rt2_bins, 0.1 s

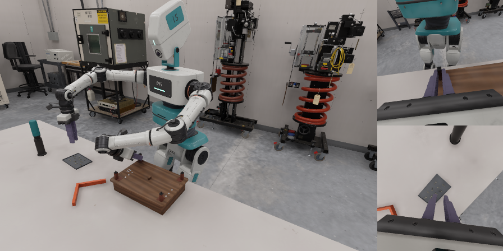R 561 -258 127, 0 0 -100, -71 -71 0, 23. L 362 103 102, -73 -22 -65, -28 96 -1, 12. Base. Camera 818 918 687, -65 -65 -40, -72 69 4

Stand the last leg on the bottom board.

0 128 128 128 128 128 128 209 129 128 125 128 128 128 255 128 128 128
